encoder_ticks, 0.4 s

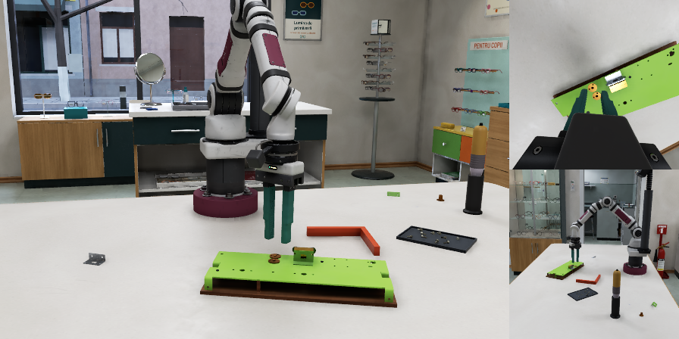R joints -3 41 96 -14 50 -138, 436 20 73, 1 -1 -100, 78 63 0, 26. Camera 1318 -231 385, -95 22 -20, 23 97 1
2013,2510,3137,1886,2617,475,26

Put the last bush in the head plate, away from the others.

1943,2488,3150,1888,2614,577,26
